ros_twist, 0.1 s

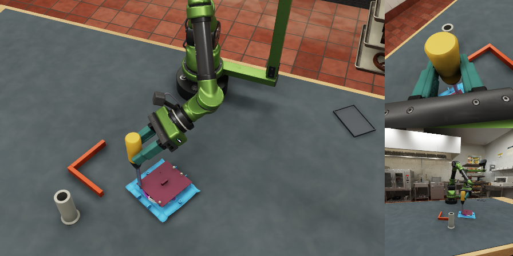R 443 -16 173, 62 -63 -47, -71 -70 0, 37. Camera 990 333 993, -61 -23 -76, -35 94 0

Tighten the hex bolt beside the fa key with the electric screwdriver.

twist: {linear: {x: 0.001, y: -0.005, z: -0.019}, angular: {x: 0.00, y: 0.00, z: 0.00}}
gripper: {position: 0.027}
